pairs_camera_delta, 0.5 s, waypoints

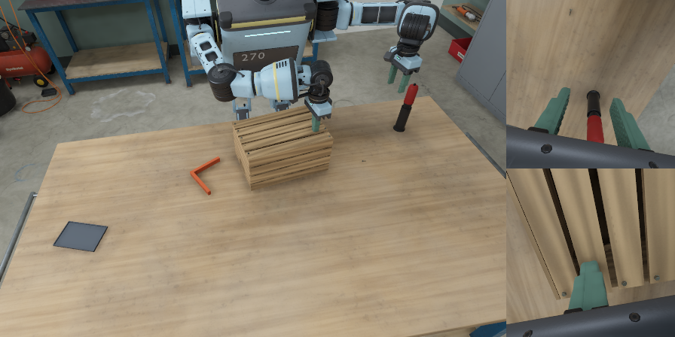R 221 -145 1163, 6 70 71, -30 -67 68, 0. L 509 -298 1163, 4 69 73, -30 -68 66, 52. Base. Camera 931, -4 -68 -73

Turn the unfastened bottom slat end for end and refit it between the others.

R: position x=+1 y=+16 z=+15 rotation rx=+1.5 ry=-0.9 rz=+0.6 | L: position x=+1 y=+2 z=+0 rotation rx=+0.1 ry=+0.0 rz=+0.1 | base forward=+0 left=+0 turn_left=+0.0
